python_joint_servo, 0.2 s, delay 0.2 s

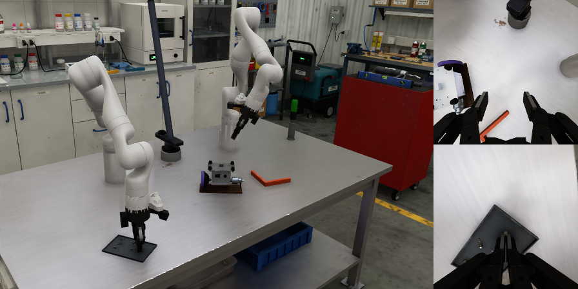R joints -35 54 -29 83 31 51 65, 578 -509 28, 0 0 -100, 93 -37 0, 2. L joints 24 21 7 108 -22 71 -42, 316 137 202, -38 -21 -90, -57 82 6, 60. Camera 1560 -1043 804, -71 61 -36, 64 77 4
right.servo_j([-0.617, 0.950, -0.515, 1.450, 0.544, 0.887, 1.130])
right.gripper.move(0.002)
left.servo_j([0.421, 0.364, 0.119, 1.892, -0.378, 1.233, -0.740])
left.gripper.move(0.060)

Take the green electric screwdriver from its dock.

right.servo_j([-0.617, 0.952, -0.515, 1.450, 0.543, 0.887, 1.130])
right.gripper.move(0.000)
left.servo_j([0.308, 0.358, 0.133, 1.903, -0.161, 1.352, -0.446])
